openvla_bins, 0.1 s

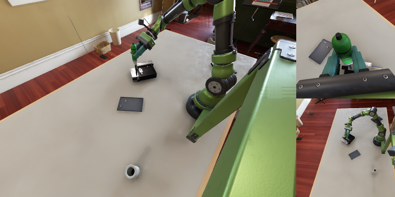R -77 -256 608, -69 70 19, -54 -67 51, 31. Camera 537, 0 -59 -81

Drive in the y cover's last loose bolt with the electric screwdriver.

128 125 125 128 128 128 0
